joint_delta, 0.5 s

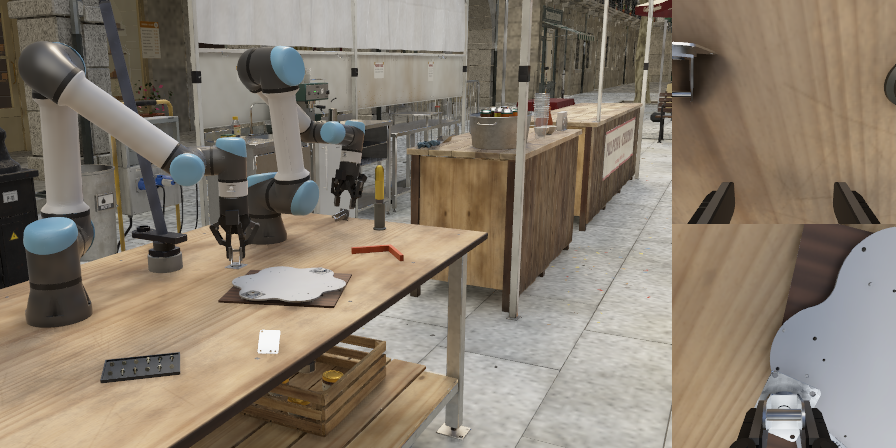R joints 38 2 125 127 91 -84, 315 -56 107, 0 -2 -100, 85 53 -1, 21. L joints -84 -8 135 115 92 -6, 217 703 92, -5 -21 -98, 98 -22 -1, 67. Camera 1423 -1412 576, -49 84 -23, 86 50 -2

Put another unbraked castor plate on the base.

R530554490548496408493 L429631380495526397500
